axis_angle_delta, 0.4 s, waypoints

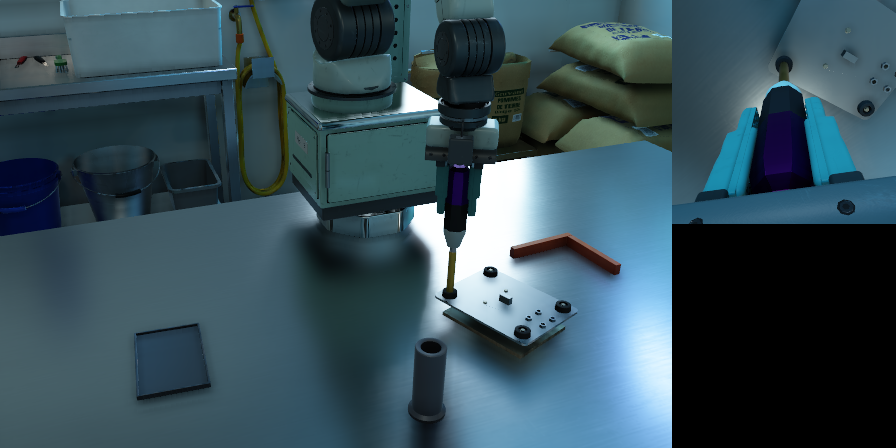R 377 -15 951, -1 1 -100, 52 85 0, 32. Camera 1160 -483 1364, -84 30 -44, 34 94 -1

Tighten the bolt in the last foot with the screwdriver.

position: 0.1 0.0 -0.3; rotation: -0.55 -0.83 -0.09 0.4; gripper: 0.0
